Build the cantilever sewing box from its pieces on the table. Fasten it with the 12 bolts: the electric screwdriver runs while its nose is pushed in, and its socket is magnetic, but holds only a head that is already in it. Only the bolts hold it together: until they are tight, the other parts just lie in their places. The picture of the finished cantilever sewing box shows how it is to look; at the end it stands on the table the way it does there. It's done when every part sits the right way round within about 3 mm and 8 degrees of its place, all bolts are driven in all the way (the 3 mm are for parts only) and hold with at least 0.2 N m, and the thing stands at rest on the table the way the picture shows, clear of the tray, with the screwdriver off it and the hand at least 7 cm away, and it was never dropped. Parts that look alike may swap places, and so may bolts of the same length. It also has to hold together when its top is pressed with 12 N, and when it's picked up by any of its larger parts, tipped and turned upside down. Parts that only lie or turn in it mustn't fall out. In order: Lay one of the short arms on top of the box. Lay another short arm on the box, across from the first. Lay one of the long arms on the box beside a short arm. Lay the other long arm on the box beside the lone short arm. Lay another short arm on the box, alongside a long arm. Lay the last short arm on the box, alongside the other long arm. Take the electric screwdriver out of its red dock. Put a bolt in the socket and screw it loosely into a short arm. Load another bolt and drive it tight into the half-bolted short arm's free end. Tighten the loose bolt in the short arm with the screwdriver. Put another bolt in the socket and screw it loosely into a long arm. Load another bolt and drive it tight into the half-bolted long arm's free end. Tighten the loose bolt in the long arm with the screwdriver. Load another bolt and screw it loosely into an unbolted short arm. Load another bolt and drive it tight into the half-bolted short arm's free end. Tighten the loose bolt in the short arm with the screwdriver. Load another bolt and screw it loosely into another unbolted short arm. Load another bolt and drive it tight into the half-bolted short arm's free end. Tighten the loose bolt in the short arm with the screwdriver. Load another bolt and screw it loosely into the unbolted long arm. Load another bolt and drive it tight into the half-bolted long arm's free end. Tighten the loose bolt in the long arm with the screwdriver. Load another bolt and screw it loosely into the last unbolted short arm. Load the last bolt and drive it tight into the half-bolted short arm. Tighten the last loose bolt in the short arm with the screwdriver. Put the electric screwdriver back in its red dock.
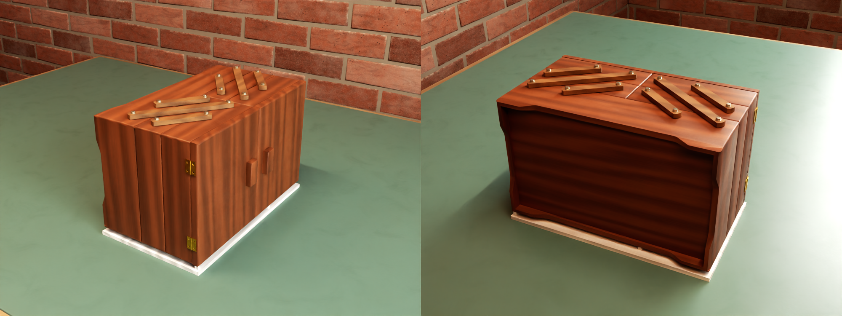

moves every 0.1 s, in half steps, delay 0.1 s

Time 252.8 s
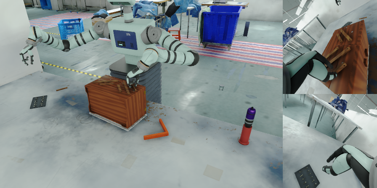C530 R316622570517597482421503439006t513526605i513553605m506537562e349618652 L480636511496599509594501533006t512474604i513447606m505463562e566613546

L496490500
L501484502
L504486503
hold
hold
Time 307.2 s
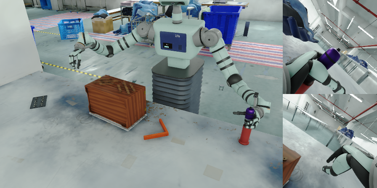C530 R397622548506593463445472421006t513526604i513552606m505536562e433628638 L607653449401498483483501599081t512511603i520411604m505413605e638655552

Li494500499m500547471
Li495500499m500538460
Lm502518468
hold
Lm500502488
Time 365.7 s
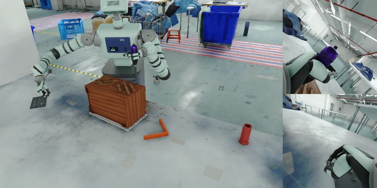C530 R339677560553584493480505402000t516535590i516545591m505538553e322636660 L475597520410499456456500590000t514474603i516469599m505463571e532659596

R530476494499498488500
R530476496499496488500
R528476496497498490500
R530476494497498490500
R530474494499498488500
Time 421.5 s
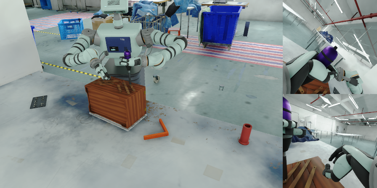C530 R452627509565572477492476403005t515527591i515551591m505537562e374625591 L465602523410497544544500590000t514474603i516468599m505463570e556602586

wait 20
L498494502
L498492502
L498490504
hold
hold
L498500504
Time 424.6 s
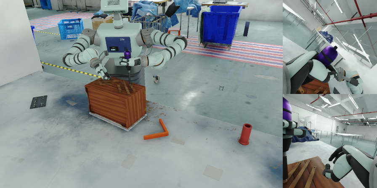C530 R451627509565572476492476403005t515527591i515551591m505537562e374625591 L466602523410497544544500590000t514474603i516468599m505463570e556602586

L508502496
L506500496
L502500500
L498500504
L490502509
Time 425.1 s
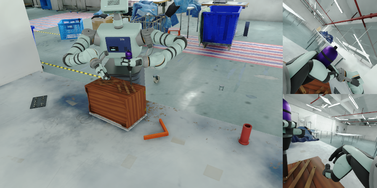C530 R451627509565572477492476403005t515527591i515551591m505537562e374625591 L467602522410497544544500590000t514474603i516468599m505463570e556602586

L489502511
hold
hold
L498500502
hold
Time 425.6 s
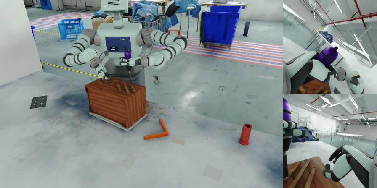C530 R451627509565572477492476403005t515527591i515551591m505537562e374625591 L466602523410498544544500590000t514474603i516468599m505463570e556602586

hold
hold
hold
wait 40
L498494504
L498486504
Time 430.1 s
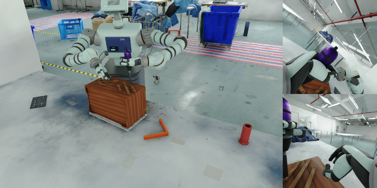C530 R451627509565572477492476403005t515527591i515551591m505537562e374625591 L465602523410498544544500590000t514474603i516468599m505463570e556601586

L498486504
L496490506
hold
L496494506
L496498504
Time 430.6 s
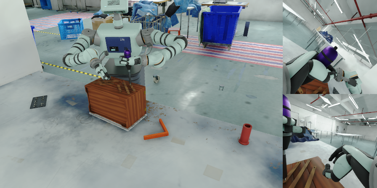C530 R452627509565572477492476403005t515527591i515551591m505537562e374625591 L465600523410497544544500590000t514474603i516468599m505463570e556601586

L496502502
L498502502
L498502504
L500500502
L504498500
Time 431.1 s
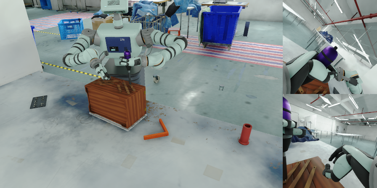C530 R452627509565572477492476403005t515527591i515551591m505537562e374625591 L465602523410497544544500590000t514474603i516468599m505463570e556602586

L506498498
L506498498
hold
hold
L496498504
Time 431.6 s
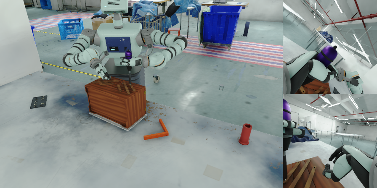C530 R451627509565572477492476403005t515527591i515551591m505537562e374625591 L466602522410497544544500590000t514474603i516468599m505463570e556602586

L488496507
L488496507
hold
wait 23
L498498502
L500500498
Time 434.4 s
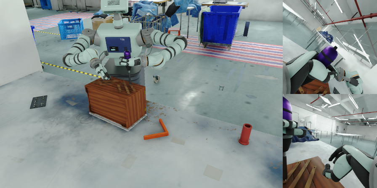C530 R452627509565572477492476403005t515527591i515551591m505537562e374625591 L465602523410497543544500590000t514474603i516468599m505463570e556602586

L502502494
L504502494
L502500494
hold
L498500502
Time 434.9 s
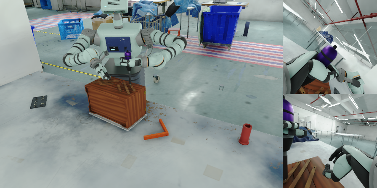C530 R451627509565572477492476403005t515527591i515551591m505537562e374625591 L466602521410497544544500590000t514474604i516468599m505463570e555602585

L499500510
L497498514
hold
Lt503479493
hold
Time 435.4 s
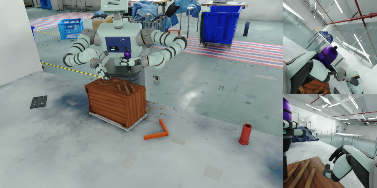C530 R451627509565572477492476403005t515527591i515551591m505537562e374625591 L465602523410497543544500590000t514474604i516468599m505463570e556602586

hold
Li503514490
L500500502500500500500
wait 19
L498500504
L498502504
L498504504
L498504504
hold
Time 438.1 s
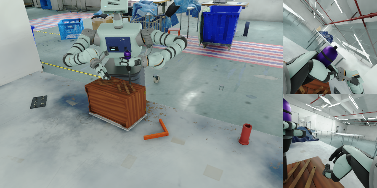C530 R451627509565572477492476403005t515527591i515551591m505537562e374625591 L465602523410498544544500590000t514474604i516468599m505463570e556602586

hold
hold
hold
hold
hold
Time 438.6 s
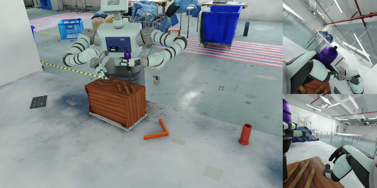C530 R451627509565572477492476403005t515527591i515551591m505537562e374625591 L465603523410498544544500590000t514474604i516468599m505463570e556602586

hold
hold
hold
hold
hold
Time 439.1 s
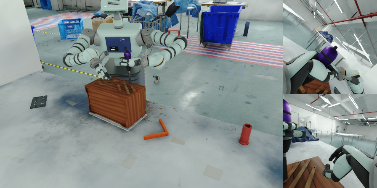C530 R451627509565572477492476403005t515527591i515551591m505537562e374625591 L465603523410498544544500590000t514474604i516468599m505463570e556602586

hold
hold
hold
hold
hold
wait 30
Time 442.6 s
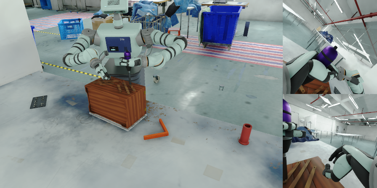C530 R451627509565572477492476403005t515527591i515551591m505537562e374625591 L465603523410498544544500590000t514474604i516468599m505463570e556602586

hold
hold
hold
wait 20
R498494502
R494482504500500502500 L500498502
